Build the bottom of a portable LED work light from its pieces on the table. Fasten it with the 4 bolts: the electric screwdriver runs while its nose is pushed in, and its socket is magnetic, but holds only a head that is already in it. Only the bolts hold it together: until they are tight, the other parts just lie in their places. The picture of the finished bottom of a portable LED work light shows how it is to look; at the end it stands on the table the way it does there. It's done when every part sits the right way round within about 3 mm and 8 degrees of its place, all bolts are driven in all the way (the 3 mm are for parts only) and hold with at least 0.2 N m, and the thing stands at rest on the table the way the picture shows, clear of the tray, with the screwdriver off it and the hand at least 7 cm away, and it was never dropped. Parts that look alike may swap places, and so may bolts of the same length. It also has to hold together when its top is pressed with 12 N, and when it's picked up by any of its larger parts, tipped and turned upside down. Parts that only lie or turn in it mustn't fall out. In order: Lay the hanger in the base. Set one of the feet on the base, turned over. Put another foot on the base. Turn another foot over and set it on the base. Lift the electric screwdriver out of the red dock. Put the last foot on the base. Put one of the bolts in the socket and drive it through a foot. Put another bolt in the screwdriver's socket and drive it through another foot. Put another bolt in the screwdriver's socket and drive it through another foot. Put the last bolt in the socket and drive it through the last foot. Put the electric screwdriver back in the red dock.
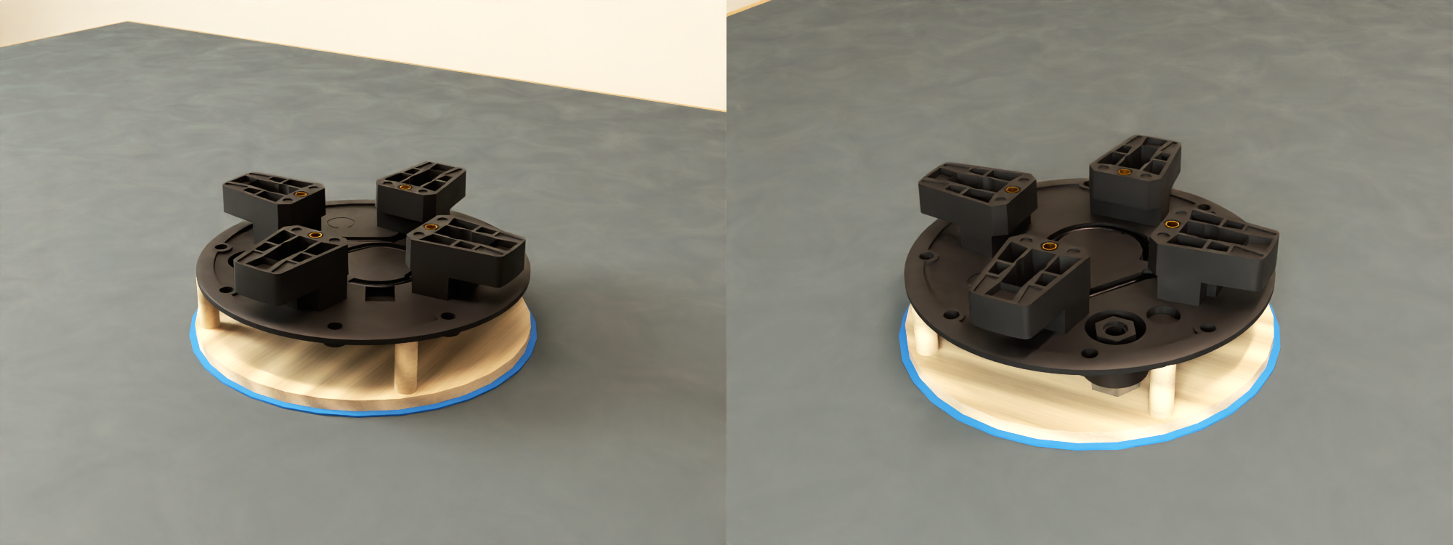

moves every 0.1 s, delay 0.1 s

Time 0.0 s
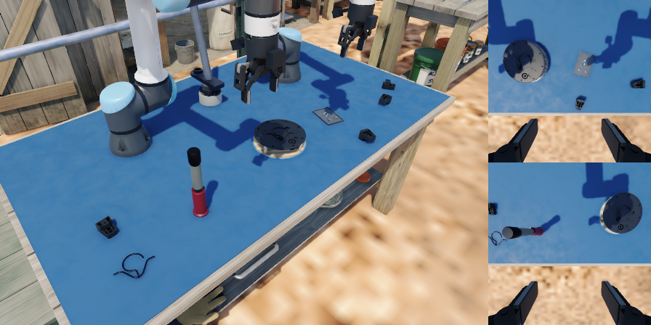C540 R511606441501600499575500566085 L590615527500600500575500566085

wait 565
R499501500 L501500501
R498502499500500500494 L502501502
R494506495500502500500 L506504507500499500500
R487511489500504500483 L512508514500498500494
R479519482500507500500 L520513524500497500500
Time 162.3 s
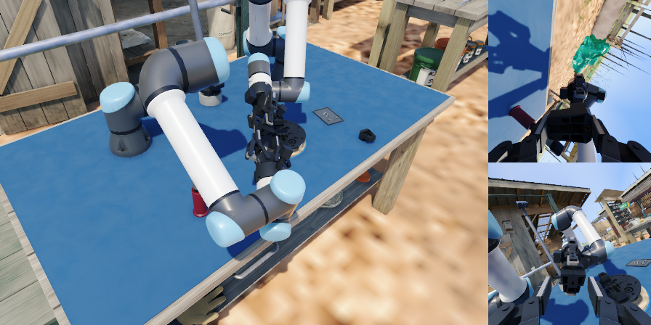C540 R516647451495481598590542513053 L515648470503531405555421475056

R476489476478495473500 L500509539526491519500
R471482479472493469504 L500514542533487523500
R469479480468491467500 L500517544536483524500
R467478483465488468500 L502520543537479522500
R465478485463486470500 L502522542538476519500
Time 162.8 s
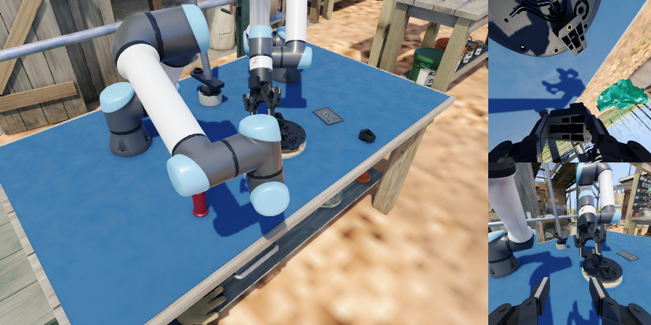C540 R500638439486537592598495517057 L516656492502578437588469464056

R464478486462485474503 L502525540537474515500
R461478485460484476500 L502528537536473512500
R461480485458484480500 L501528529531476508500
R458483484456485483500 L501528522524481505500
R461492485460487487500 L501525513516488503500
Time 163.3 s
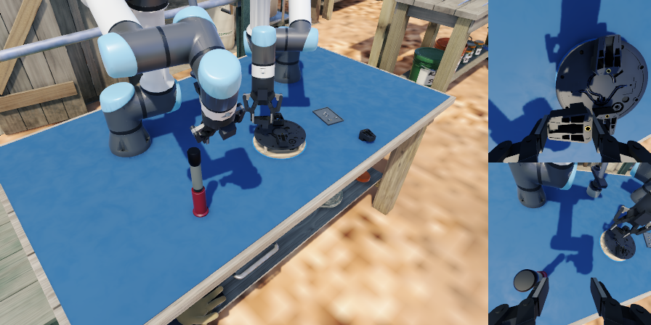C540 R479627430494592538582483554060 L517671510501600492600500501056

R467501486466490492500 L500519505508494501500
R475508490474494496500 L501513501503498500500
R485512496485497498500 L501507499
R494511499493499499500 L501502499500500500500
R498506500
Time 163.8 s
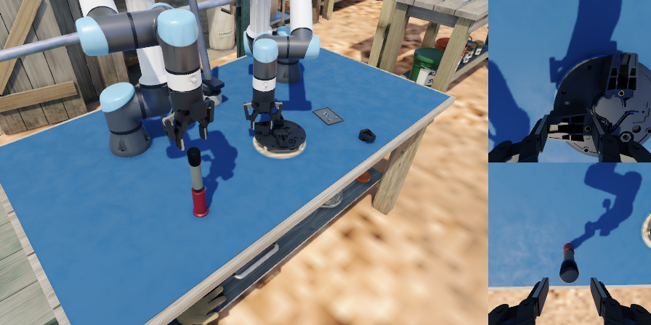C540 R468631426500600501575499566060 L517677512500600500600500506056

R499502500
L500500500
hold
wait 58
R500501500
R500503500 L500501499
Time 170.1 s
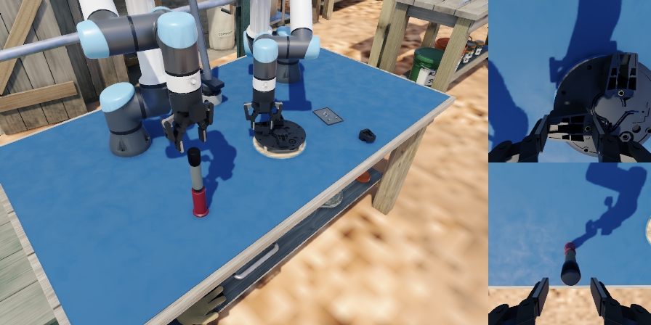C540 R468631426500600500575500566060 L517677512500600500600500506056

R501508500 L500503499
R503514500499500500500 L500505500
R502520500 L500505500
R501522500 L500505500
R500519500 L499504500
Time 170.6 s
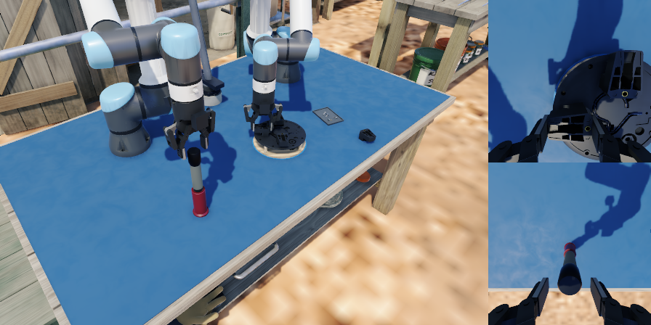C540 R468639426500600499575500566060 L517679511500600500600500506056

R500514499 L499503500
R500508499
R500504500 L500501499500500500500
hold
hold
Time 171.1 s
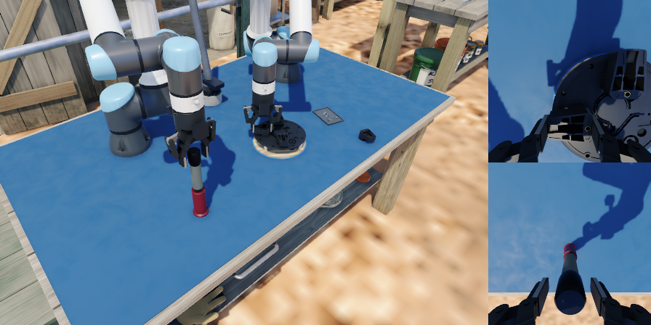C540 R468644426500600499575501566060 L517680511500600500600500506056

R500500500500500500460 L500501500500500500500
R500500500500500500460
R500500500500500500460
R500500500500500500490
R500501501500500500490
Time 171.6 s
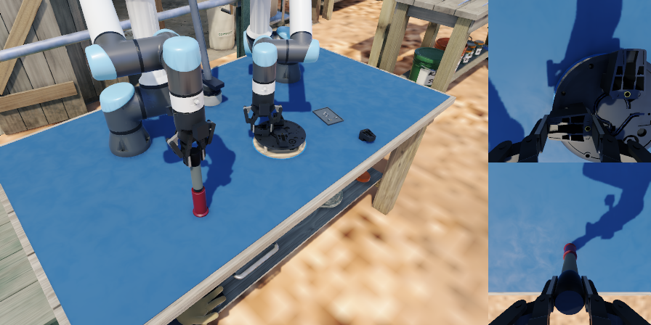C540 R468643425500600499575501566035 L517680511500600500600500506056

R500501501500500500490
R500501500501500500490
hold
hold
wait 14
L500502500500500500515
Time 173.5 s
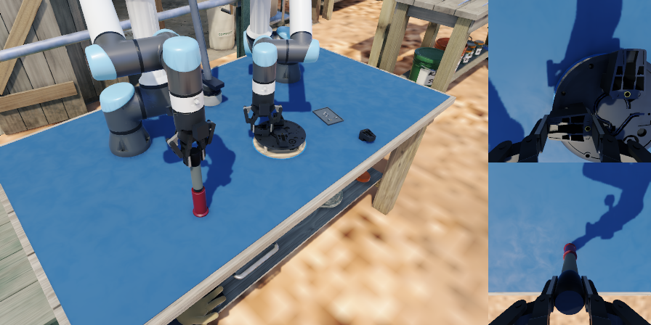C540 R468643425500600499575500566035 L517680511500600500600500506056

L500502500500500500512
hold
hold
L500499500
hold
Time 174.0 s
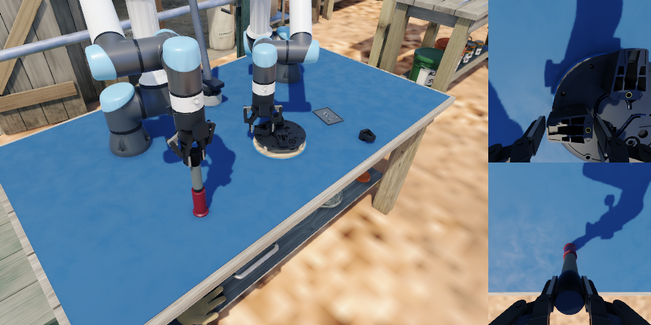C540 R468643425500600499575500566035 L517680511500600501600500506068

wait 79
L500499500
L500495500
L501488499
L507483500500503500500
L516480501500506500500
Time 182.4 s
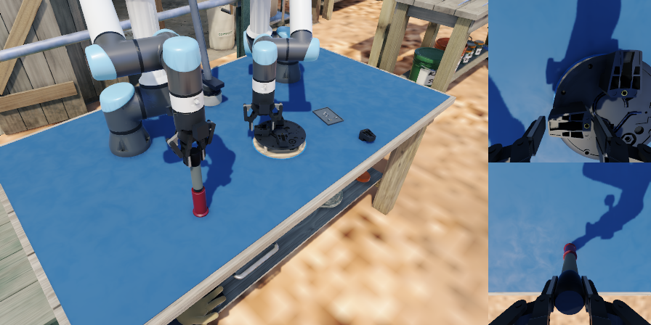C540 R468643425500600499575500566035 L518677511500600500600500505068

L528480502500509500504
L540484502501514500500
L550488503501517500497
L554492503500518500500
L556494503500518500500
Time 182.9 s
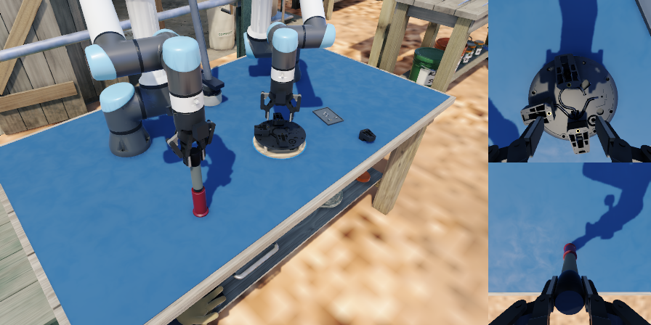C540 R468643425500600499575500566035 L538668512500600500598500481070

L557495502501519499500
L555496502500519499500
L557498502500518499500
L559500502500518500505
L558502503501519500500
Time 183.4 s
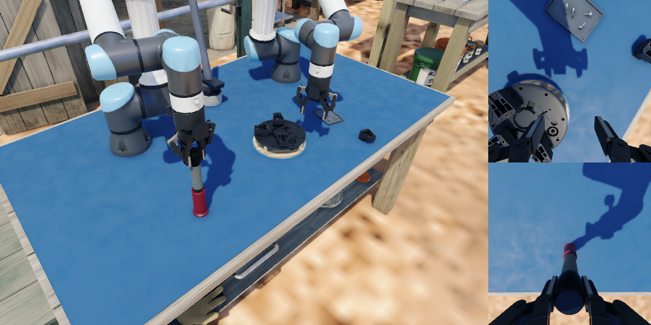C540 R468643425500600499575500566035 L569666513499600500585500448070

L555503504500520499500
L553504503500520499500
L553506503500520499497
L554509503500520499500
L551511503500518499500
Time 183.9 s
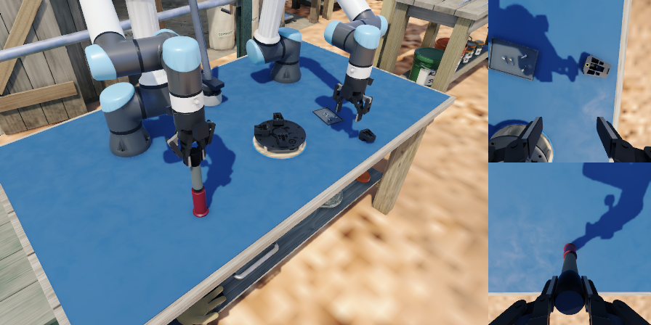C540 R468643425500600499575500566035 L600668514499600500559501420072

L543514503500516499500
L533516502500512499500
L518515500500506499500
L507511499500502499500
L502506499
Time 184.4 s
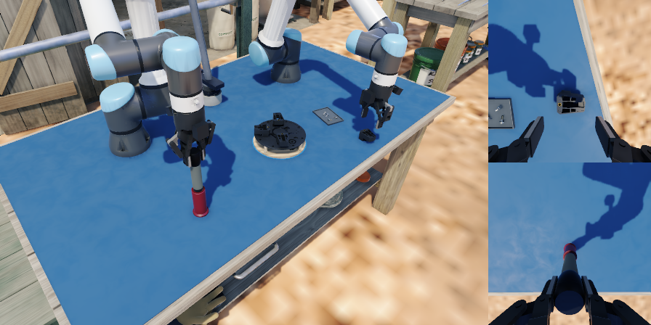C540 R468643425500600499575500566035 L617676515499600500541501409072

hold
L500500500
hold
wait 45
L500501500
L500502500
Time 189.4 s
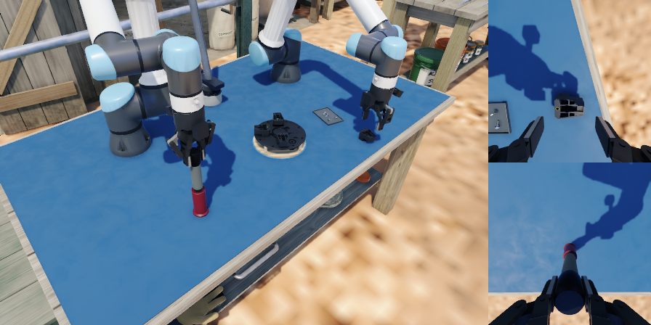C540 R468643425500600499575500566035 L618677515500600500541500409072

L499508500
L499514500499500500500
L499520500
L500523500
L500522500
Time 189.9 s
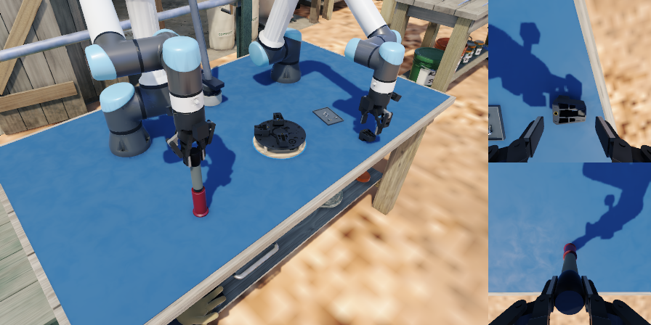C540 R468643425500600499575500566035 L617684515500600500541500409072

L500517500
L499511500
L500505500
L500502500
hold
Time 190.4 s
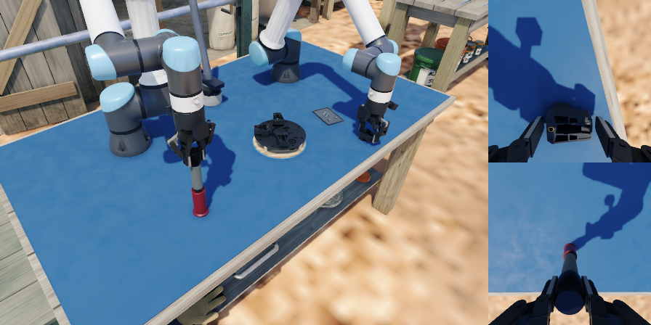C540 R468643425500600499575500566035 L617690515500600500541500409072

hold
L500500500500499500460
L500500500500499500460
L500500500500500500460
L500500500500500500460
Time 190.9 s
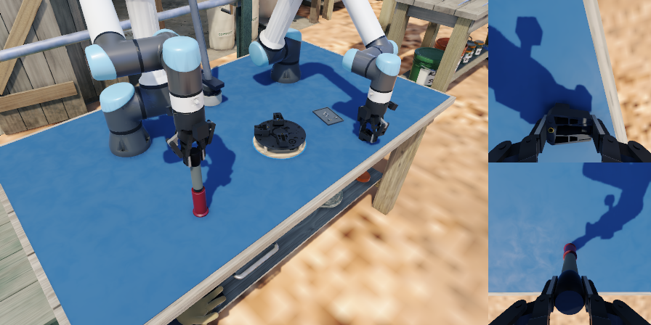C540 R468643425500600499575500566035 L617690515500600500541500409056

L500500500500500500490
L500500500500500500490
L500500500500500500490
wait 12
L501499500
L500494500
L498488500500499500500
L491481499500495500500
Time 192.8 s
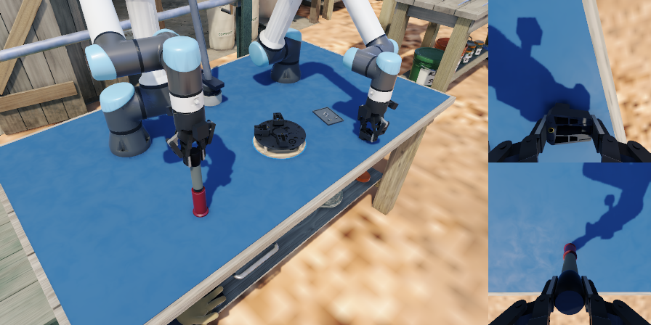C540 R468643425500600499575500566035 L617688515500600500542500409056

L482476499500489500500
L471476499500483500500
L461478499500477500500
L455481499501474500500
L452484499501474501500
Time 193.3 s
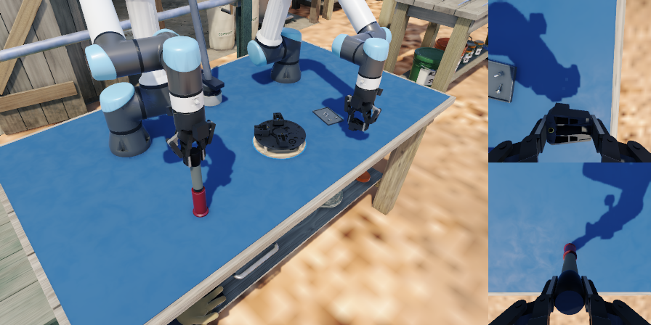C540 R468643425500600499575500566035 L600676515501600500571499429056

L450487498500474501500
L449490497500474501500
L447492496500474501500
L449494496500475501500
L447497497500475501500
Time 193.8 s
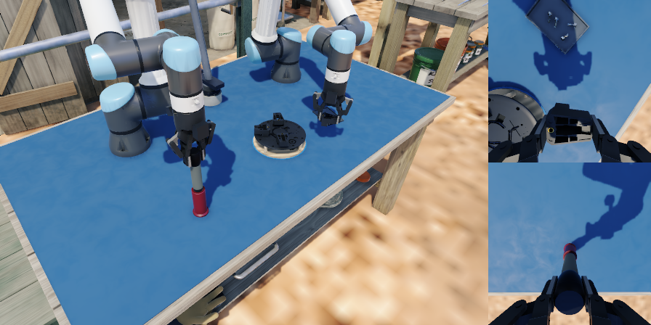C540 R468643425500600499575500566035 L572670514501600500596499471056

L448501497500476501500
L457507497500479501500
L468513498500484501500
L482516500500491501500
L491515500499496501500
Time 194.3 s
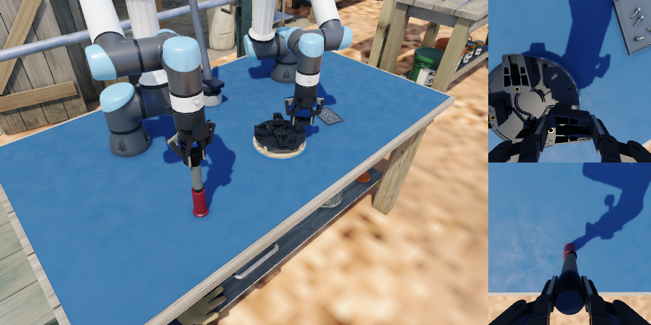C540 R468643425500600499575500566035 L551675513500600501600500505056

L498510500
L500504500
L501501501500500500500
hold
L500500500
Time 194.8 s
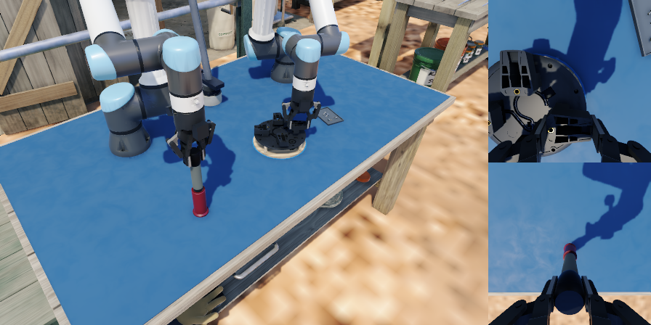C540 R468643425500600499575500566035 L551678513500600500600500506056

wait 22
L500501500
hold
L500503500
L500505500500499499500
L500506500
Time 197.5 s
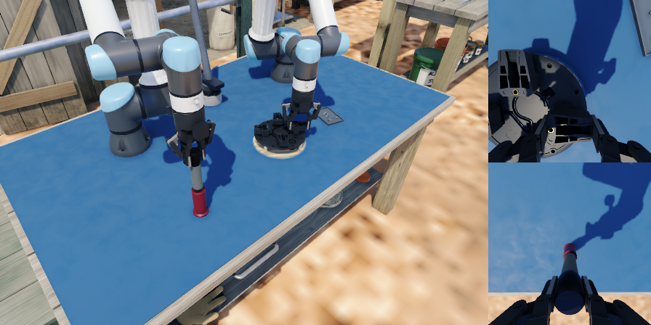C540 R468643425500600499575500566035 L551679513500600500600500507056

L500505500
L500503500
L500502500
L500502500
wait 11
L501502500499500499500
L501502499
